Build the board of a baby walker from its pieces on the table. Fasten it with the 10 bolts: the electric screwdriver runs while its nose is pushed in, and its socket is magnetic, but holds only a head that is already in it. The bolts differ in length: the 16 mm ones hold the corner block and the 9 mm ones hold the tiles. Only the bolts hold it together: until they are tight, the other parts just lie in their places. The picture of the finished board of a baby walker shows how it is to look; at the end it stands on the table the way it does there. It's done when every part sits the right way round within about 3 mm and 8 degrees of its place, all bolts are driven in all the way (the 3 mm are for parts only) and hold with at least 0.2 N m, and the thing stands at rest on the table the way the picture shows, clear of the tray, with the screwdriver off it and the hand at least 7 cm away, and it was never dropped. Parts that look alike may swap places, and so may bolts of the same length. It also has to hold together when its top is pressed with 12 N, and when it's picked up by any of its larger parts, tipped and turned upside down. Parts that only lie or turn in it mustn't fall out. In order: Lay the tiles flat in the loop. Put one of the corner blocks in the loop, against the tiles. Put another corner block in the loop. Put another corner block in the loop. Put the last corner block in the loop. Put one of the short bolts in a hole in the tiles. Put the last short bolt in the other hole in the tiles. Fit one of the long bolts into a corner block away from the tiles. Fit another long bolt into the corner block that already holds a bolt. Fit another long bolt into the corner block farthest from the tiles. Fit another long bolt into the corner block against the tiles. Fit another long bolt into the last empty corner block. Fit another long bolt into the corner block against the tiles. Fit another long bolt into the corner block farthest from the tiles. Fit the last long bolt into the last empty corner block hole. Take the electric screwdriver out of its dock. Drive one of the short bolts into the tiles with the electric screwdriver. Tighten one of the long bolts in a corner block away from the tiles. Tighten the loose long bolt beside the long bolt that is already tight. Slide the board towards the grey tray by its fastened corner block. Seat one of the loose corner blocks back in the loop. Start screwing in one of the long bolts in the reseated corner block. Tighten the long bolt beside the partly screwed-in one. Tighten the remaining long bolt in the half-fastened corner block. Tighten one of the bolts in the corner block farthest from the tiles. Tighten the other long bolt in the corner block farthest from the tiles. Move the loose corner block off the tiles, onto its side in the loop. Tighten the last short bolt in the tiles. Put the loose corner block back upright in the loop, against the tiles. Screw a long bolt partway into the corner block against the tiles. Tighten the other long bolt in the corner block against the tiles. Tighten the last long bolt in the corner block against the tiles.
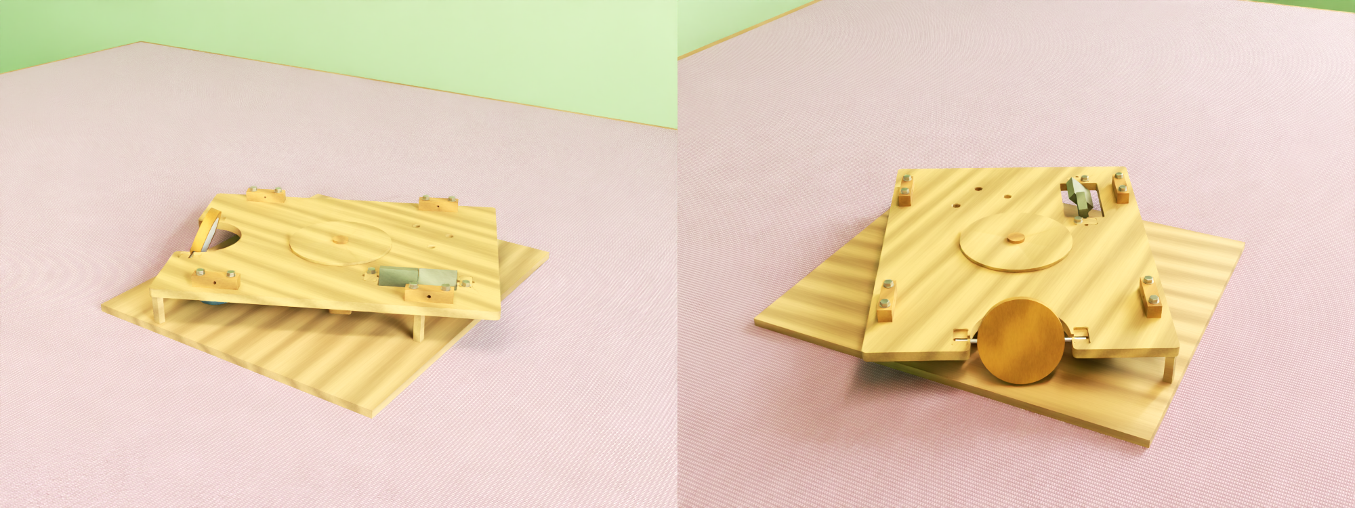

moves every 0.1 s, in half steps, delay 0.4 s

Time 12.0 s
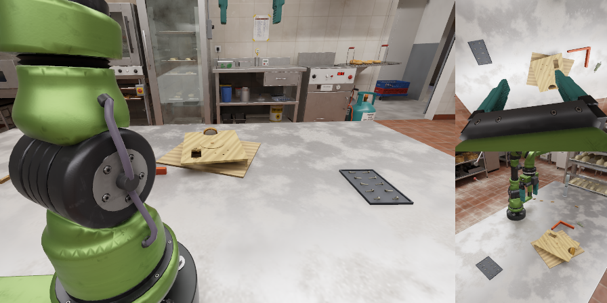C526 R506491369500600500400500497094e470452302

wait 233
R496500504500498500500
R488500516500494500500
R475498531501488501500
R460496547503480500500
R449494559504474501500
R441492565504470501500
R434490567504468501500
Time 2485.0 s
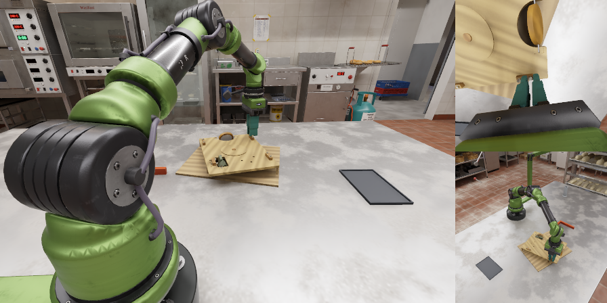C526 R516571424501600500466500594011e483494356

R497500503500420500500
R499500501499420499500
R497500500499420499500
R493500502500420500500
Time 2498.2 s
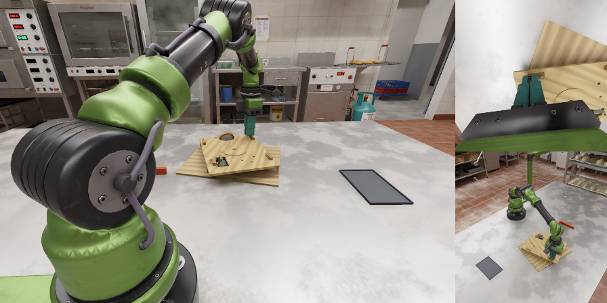C526 R514570424500600500521500402006e494493351

R502502504500580500500
R503502503500580500500
R503502503500580500500
R503502503500580500500
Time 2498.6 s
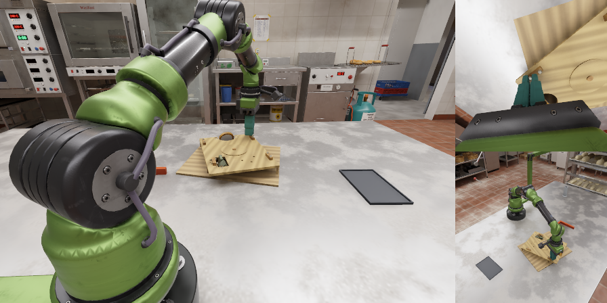C526 R514570425500600500463500407006e492493353

R504500501500580500500
R504500501501580499500
R503500500501580499500
R504500498500580500500
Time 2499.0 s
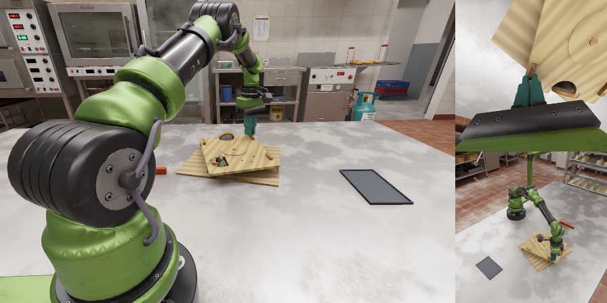C526 R514571425500600500417500444006e490494354

R504500498500580500500
R504500498500580500500e499500501
R503500497500580500500
R503500497501580501500
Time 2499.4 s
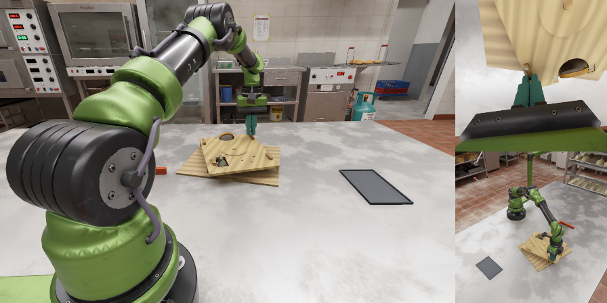C526 R515571426501600500400501499006e487494355

R503502497500580500500
R501502496500580500500
R501500496500580500500
R501500496500580500500
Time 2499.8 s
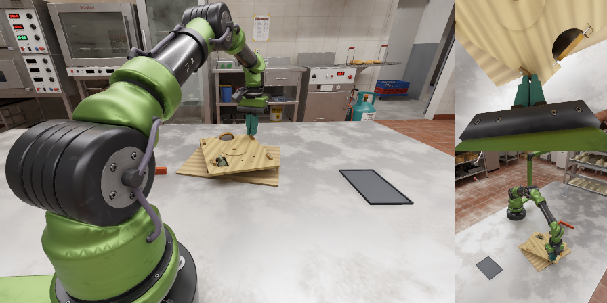C526 R516571425501600500417501555006e486494355

R501500496500580500500
R500500497500572500500
R500500497500556500500
R501500499500536500505
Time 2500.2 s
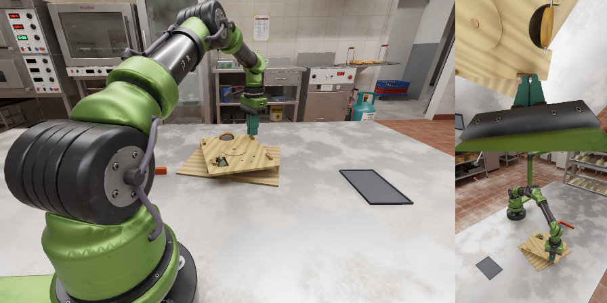C526 R516571425501600500461500592006e484494356

R500500500500518500500
hold
hold
hold
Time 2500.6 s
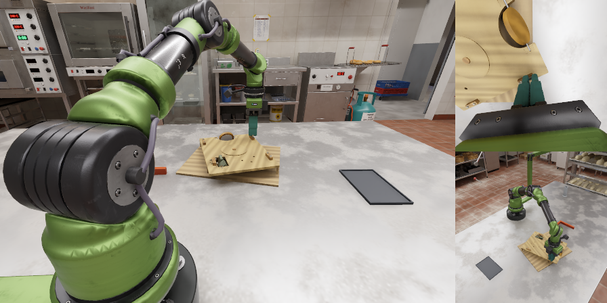C526 R517571424501600500512500599006e482494357

hold
R500500500500492500500
R500500500500476500500
R501500501500458500500
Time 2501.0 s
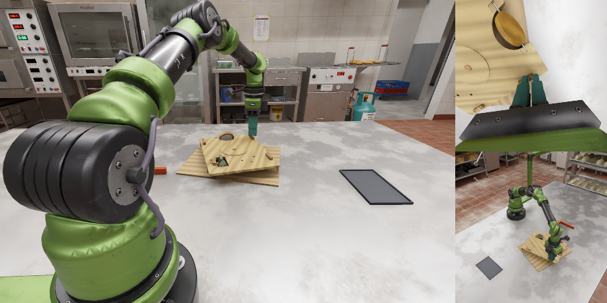C526 R516571424500600500520500598011e482494357

R500500503500438500500
R500500503500424500500
R499500504500420500500
R499500504500420500500
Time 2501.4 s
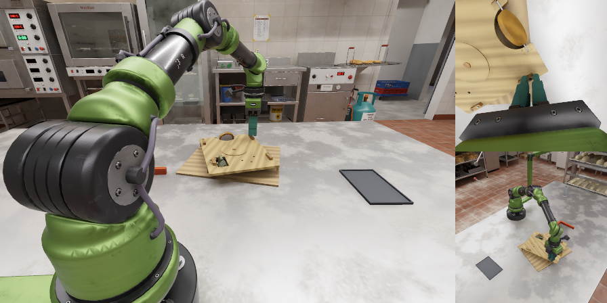C526 R517571424501600500512500599011e482494357

R499500504500420500500
R499500504500420500500
R497500503500420500500
R494500503500420500500
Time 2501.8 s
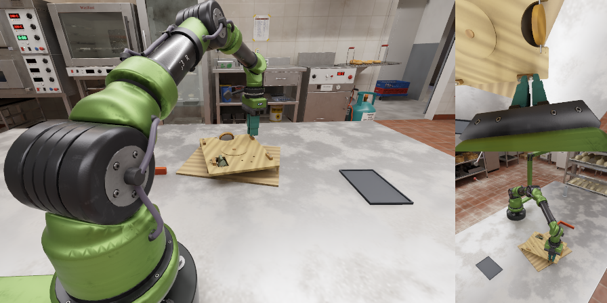C526 R517571424501600500462500592011e484494356

R496498502500420500500
R496498502499420499500
R494500500499420499500
R494502500500420500500
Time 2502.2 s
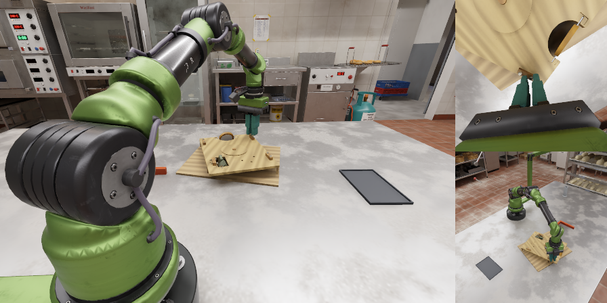C526 R516571425500600500417500555011e486494355

R496500499500420500500
R497500497500420500500
R497500497499420501500
R497502497499420501500
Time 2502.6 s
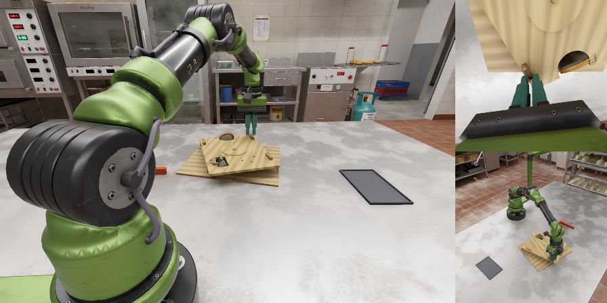C526 R515570426501600500400501499011e488494355

R497502497500420500500
R498500496500420500500
R498498496500422500500
R498500496499420499500
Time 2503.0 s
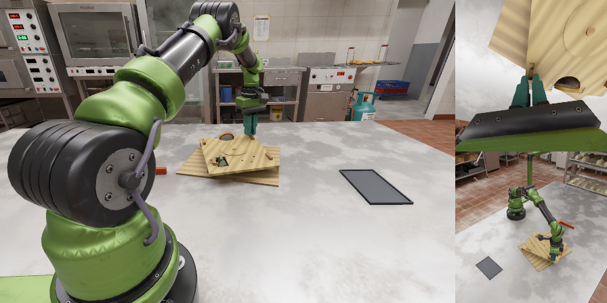C526 R514570425500600500417500444011e490494354

R500502497499420499500
R500502497500420500500
R501500496500420500500
R500500497500428500500
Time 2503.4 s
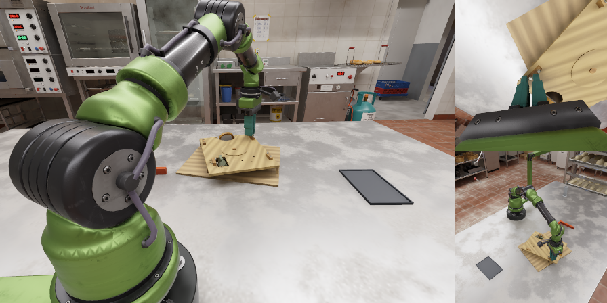C526 R514571425500600500462500407011e492493352

R500500497500444500500
R501500499500462500500
hold
R500500500500496500500
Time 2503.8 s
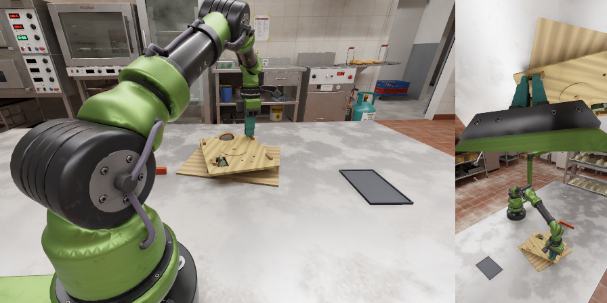C526 R514571424501600500521500402011e494493351

hold
hold
hold
hold
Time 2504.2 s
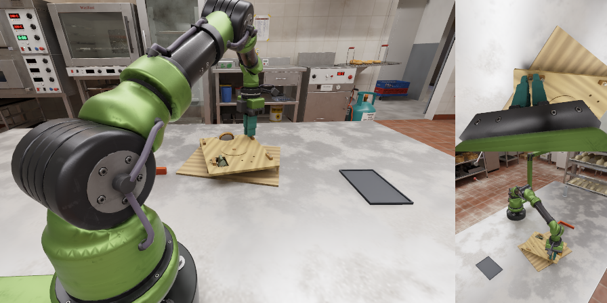C526 R514571423500600500548500412011e495493351

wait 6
R500500500500500500497
R500500500500500500508
hold
R500500500500500500497
hold
R500500500500500500497
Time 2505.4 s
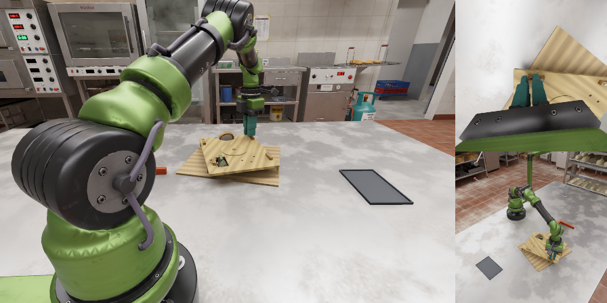C526 R514571423501600500548500412011e495493351

hold
hold
hold
hold
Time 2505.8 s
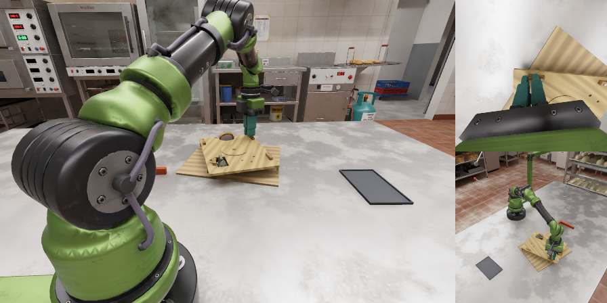C526 R514571423501600500548500412009e495493351

hold
hold
hold
hold
hold
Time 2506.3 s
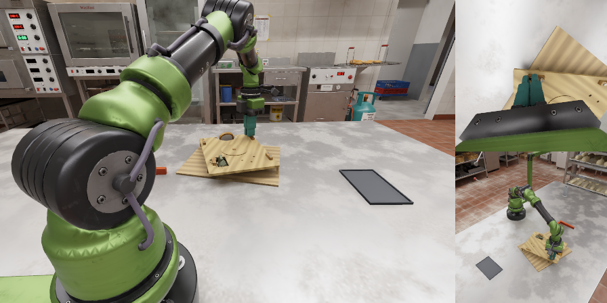C526 R514571423501600500548500412006e495493351

hold
R500500500500502500500
R499500501500514500500
R499500501500532500500
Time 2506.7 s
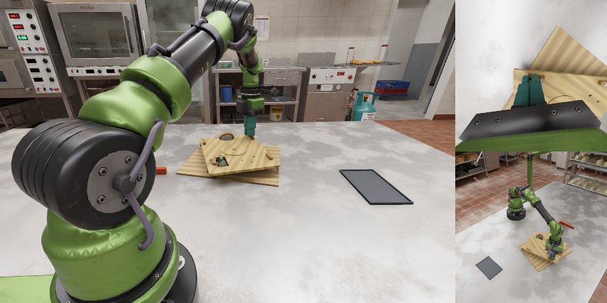C526 R514571423501600500548500412006e495493351

R499500501500554500500
R499500501500570500500
R500500503500578500500
R500500503500580500500
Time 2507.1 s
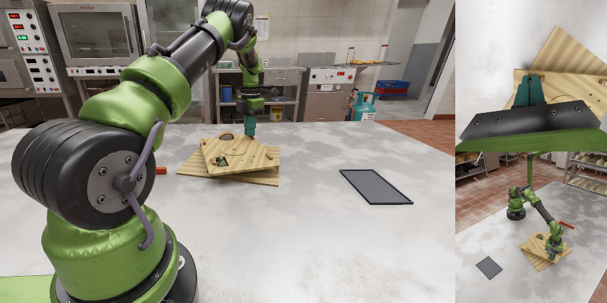C526 R514571424501600500545500411006e495493351

R502500504500580500500
R502500504500580500500
R502500504500580500500
R500498503500580500500
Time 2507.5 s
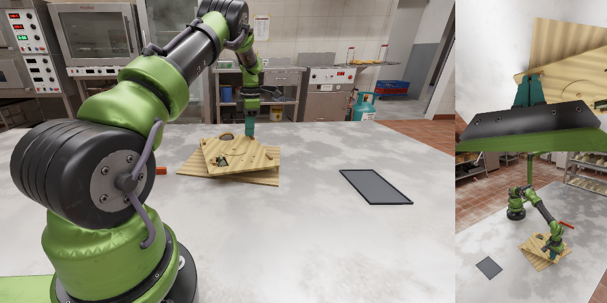C526 R514571424501600500499500400006e493493352

R501500501500580500500
R503500500500580500500
R503500500500580500500
R504500501500580500500
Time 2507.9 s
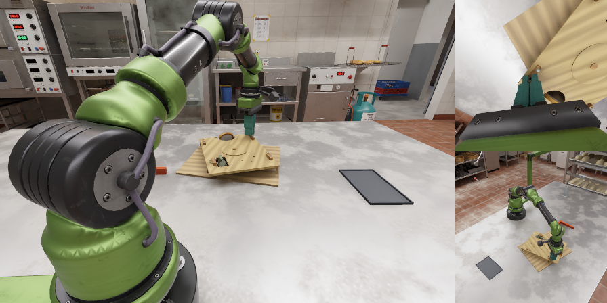C526 R514571425500600500444500417006e491494353

R504500501500580500500
R504500501500580500500
R504500501501580499500
R504500501501580499500
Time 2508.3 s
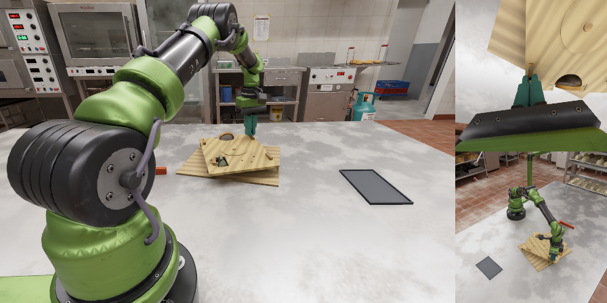C526 R514571425500600500407500463006e489494354

R504500498500580500500
R504500498500580500500
R504500498501580499500
R504500498501578499500
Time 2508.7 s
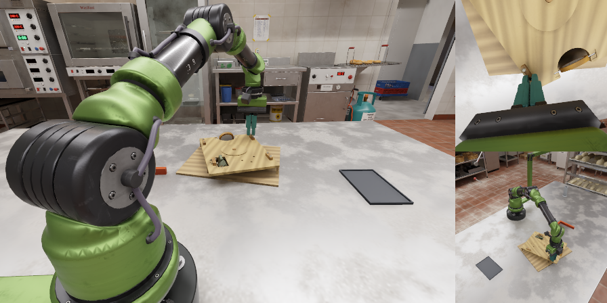C526 R515571425500600500402500521006e487495355

R503500497501580499500
R503500497500580500500
R503500497500580500500
R501500496501578499500
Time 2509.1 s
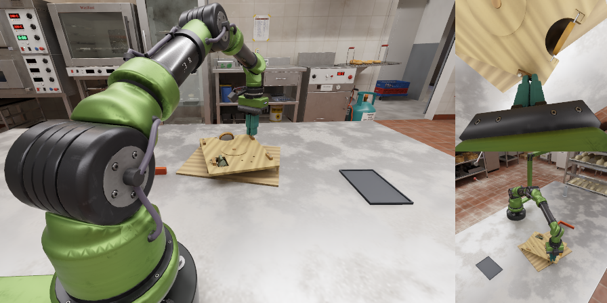C526 R516571425500600500431500572006e485495356

R500500497501564499500
R501500499500548500505
R501500499500528500500
hold
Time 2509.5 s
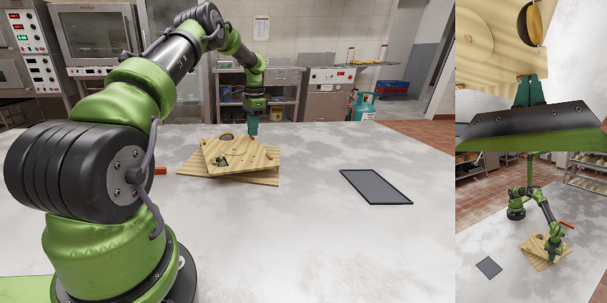C526 R516571424500600500482500598006e483495357

hold
hold
hold
R499500501500498500500
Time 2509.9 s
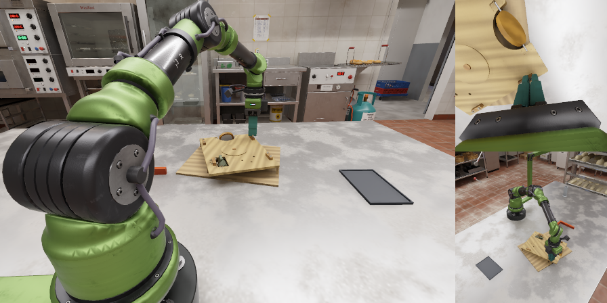C526 R516571424500600500519500598006e481494357

R499500501500486500500
R500500500500468500500
R501500501500446500500
R500500503500430500500
